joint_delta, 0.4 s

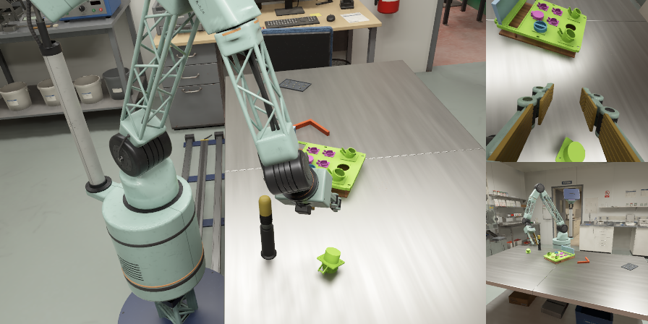R joints 97 28 132 60 47 16, 178 -531 904, 64 3 -77, 20 -97 13, 54. Torso joints 6. Base. Camera -683 -901 1708, 66 49 -57, 54 -84 -9

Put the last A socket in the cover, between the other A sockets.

R588528500566524520500
